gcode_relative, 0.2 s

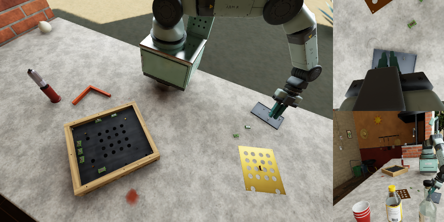R 9 569 49, 50 1 -86, 0 -100 0, 11. Camera 604 231 644, -51 -19 -84, -44 89 6

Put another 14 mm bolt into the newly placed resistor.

G4 P0
